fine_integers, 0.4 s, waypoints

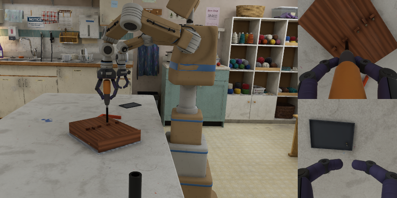R 475 -341 135, -6 4 -100, 60 80 0, 14, tips 0 -16 130, 0 15 131. L 417 285 212, 1 -2 -100, 99 17 0, 23, tips 0 19 145, 0 -20 145. Base. Camera 61 1543 506, 11 -97 -23, -99 -12 3
47455,-34076,13473,-9794,-29164,-308,1393,0,-1553,13030,0,1500,13066,41733,28508,21193,20134,23878,-167,2284,0,1897,14542,0,-2047,14516,0,0,0

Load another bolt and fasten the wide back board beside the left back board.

47466,-34064,13452,-9798,-29166,-313,1355,0,-1566,13033,0,1507,13058,41724,28539,20810,20171,23861,-127,788,0,-890,13147,0,1954,12312,10,-27,-6
